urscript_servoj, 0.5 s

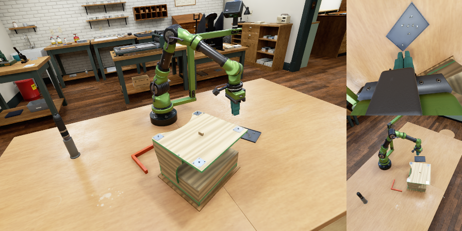R joints -25 21 16 103 -17 61 -60, 323 281 894, 1 12 -99, 100 -9 0, 6. Camera 957 -238 1350, -83 26 -50, 35 93 -9
servoj([-0.4443, 0.3710, 0.2784, 1.7907, -0.3028, 1.0577, -1.0516])
rq_move(239)

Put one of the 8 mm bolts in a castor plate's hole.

servoj([-0.1498, 0.2052, 0.2627, 1.7627, -0.0421, 1.1622, -1.3911])
rq_move(254)
